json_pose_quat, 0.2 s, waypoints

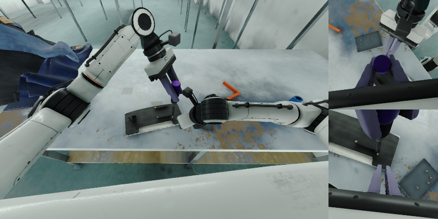R 408 -126 65, 44 11 -89, 33 -94 5, 11. L 450 -96 197, -25 -43 -87, -87 50 0, 37. Base. Head -6 54. Camera 143 -8 527, 58 -6 -81, -10 -99 0
{"right": {"position": [0.408, -0.126, 0.065], "rotation": [0.016, -0.958, -0.167, -0.233], "gripper": 0.011}, "left": {"position": [0.450, -0.096, 0.197], "rotation": [0.224, 0.482, -0.837, 0.129], "gripper": 0.037}, "base": [0.000, 0.000, 0.000], "head": [-0.105, 0.942]}

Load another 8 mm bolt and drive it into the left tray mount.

{"right": {"position": [0.412, -0.168, 0.060], "rotation": [0.012, -0.950, -0.270, -0.155], "gripper": 0.015}, "left": {"position": [0.449, -0.095, 0.197], "gripper": 0.001}}
